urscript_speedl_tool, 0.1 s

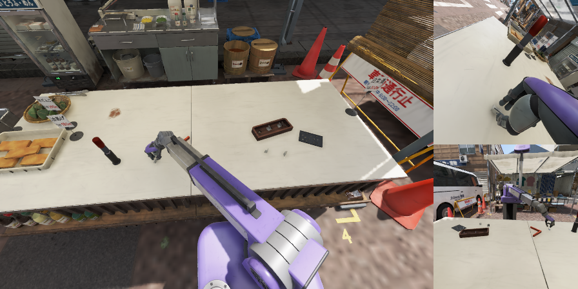R -361 851 521, -1 100 -1, -98 0 22, 14, tips 16 33 122, 24 62 123, 6 62 123, -9 31 78, -18 32 70. Base. Head -5 54. Camera 1653, 0 81 59, 100 0 0

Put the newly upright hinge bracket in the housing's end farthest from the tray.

speedl(in_tool([-0.001, -0.002, 0.052, 0.00, 0.00, 0.00]), a=5)
rq_move(218)
set_thumb([0.000, 0.000, 0.000])
set_index([0.000, -0.009, -0.001])
set_middle([0.000, -0.010, 0.000])
set_ring([0.000, 0.000, 0.000])
set_little([0.000, 0.000, 0.000])
set_base([0.000, 0.000, 0.00])
set_head([0.00, 0.00])
